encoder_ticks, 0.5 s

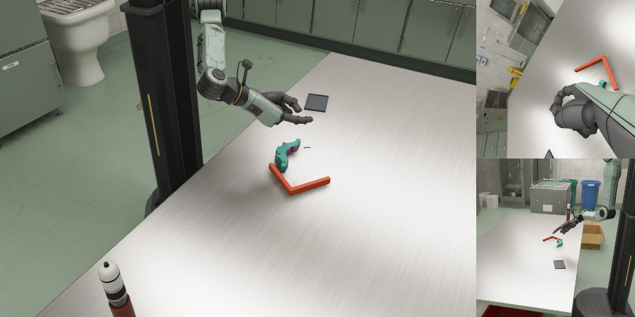R joints 63 -8 85 61 -89 12, 406 -113 923, 40 90 -15, 69 -40 -61, 0, tips 42 93 113, 37 131 145, 7 48 78, -13 45 71. Torso joints 823. Base. Camera 694 -1130 1542, -33 71 -63, 91 41 -1
2762,1953,3017,2737,1040,2188,0,42,93,113,37,131,145,7,48,78,-13,45,71,823,0,0,2048

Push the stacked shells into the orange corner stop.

2764,1955,3033,2713,1033,1966,0,42,92,114,37,132,145,7,48,77,-13,45,71,823,0,0,2048
